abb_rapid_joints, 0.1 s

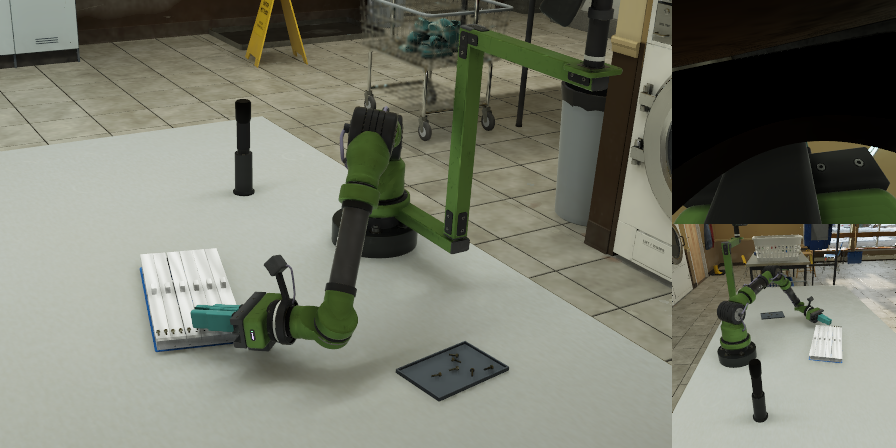R joints -55 66 -7 78 -104 102 -69, 460 225 814, 65 -74 -15, 75 66 0, 6. Camera 950 1445 1538, -47 -79 -40, -87 50 3
MoveAbsJ [-55.3,65.9,-7.2,77.7,-104.0,102.1,-69.0], vmax, fine, tool0;
g_MoveTo 6.2;

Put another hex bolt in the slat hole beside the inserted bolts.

MoveAbsJ [-55.3,66.3,-7.1,77.5,-103.9,102.1,-68.9], vmax, fine, tool0;
g_MoveTo 0.0;
